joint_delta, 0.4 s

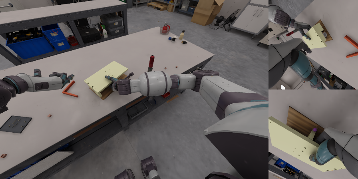R joints 78 44 -77 121 11 -58 -118, 727 -34 89, 91 42 1, 2 -1 -100, 8, tips 21 44 153, 29 72 154, 6 73 154. L joints 63 64 -35 131 56 -48 -83, 698 211 260, 96 -1 -27, 15 87 47, 86, tips 22 14 152, 22 -130 153, 8 -55 93. Torso joints 417. Base. Head -24 54. Camera 210 -30 599, 54 -24 -81, -41 -91 0

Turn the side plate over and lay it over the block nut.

R500501500500500501500492t508521492i501483493m501492496 L500500500500499500500499t499500500i500501500m500500500 B500500500 E500500
